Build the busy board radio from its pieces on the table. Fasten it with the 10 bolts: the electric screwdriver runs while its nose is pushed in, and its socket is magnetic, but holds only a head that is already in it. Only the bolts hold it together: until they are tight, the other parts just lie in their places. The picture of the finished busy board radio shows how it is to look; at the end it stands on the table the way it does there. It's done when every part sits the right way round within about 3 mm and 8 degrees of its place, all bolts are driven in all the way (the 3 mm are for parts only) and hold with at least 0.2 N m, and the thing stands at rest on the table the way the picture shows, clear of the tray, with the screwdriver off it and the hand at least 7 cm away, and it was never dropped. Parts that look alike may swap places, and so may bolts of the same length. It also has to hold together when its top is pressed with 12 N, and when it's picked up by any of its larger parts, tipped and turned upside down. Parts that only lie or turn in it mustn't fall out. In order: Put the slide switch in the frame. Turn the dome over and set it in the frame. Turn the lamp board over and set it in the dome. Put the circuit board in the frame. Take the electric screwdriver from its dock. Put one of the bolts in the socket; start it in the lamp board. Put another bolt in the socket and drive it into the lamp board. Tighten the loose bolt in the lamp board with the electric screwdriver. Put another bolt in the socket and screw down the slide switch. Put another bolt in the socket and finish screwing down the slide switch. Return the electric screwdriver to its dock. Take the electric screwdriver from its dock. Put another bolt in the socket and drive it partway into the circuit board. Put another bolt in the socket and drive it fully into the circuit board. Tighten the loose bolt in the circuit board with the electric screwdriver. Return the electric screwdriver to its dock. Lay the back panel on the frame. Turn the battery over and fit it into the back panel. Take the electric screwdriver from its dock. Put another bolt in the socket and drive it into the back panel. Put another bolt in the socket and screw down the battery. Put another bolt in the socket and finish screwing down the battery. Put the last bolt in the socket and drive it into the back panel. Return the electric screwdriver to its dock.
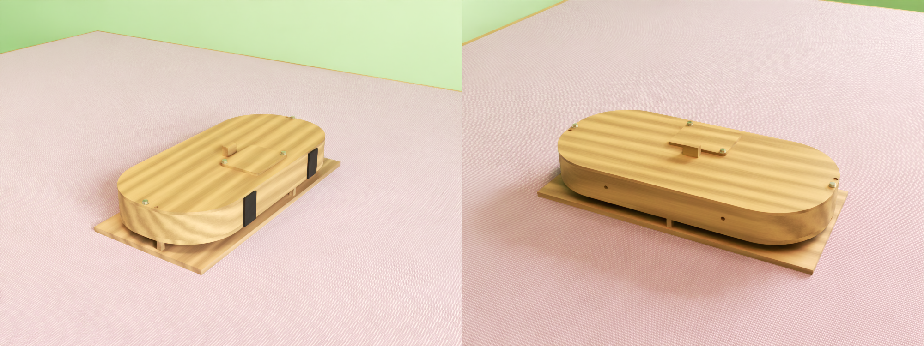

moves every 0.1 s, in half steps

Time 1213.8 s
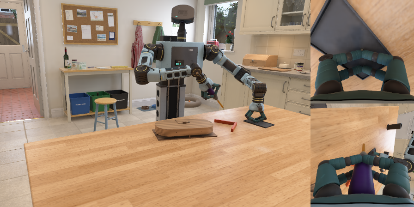C514 R592576613560574530572433519000t519493605i519506603m481513607r481487608e483544599 L658616605501600497401501515000t519505608i519494608m481494607r481506607e659553682

L499508503t500499499i500502498m500502499r500498499
L499506503t500498499i500503498m500503499r500497499
L499504503
L499502503
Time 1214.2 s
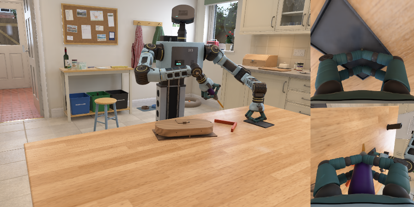C514 R592576612560574530572433519000t519493605i519506603m481513607r481487608e483544599 L658616605500600497401501515000t519505608i519495608m481494607r481506607e659553682

L499500503
L499498503
L498498501
L498498501t500498498i500503498m500504498r500496498
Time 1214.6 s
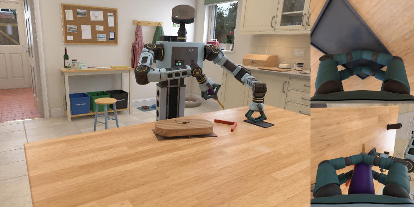C514 R592576612560574530572433519000t519493605i519506603m481513607r481487608e483544599 L658616605500600497401501515000t519505608i519495608m481494608r481506608e659553683

L499496503i500504498
L499494503t500497498i500505497m500505497r500495497
L499492503t500497498r500494497
L498488501i500506496m500506496r500494496
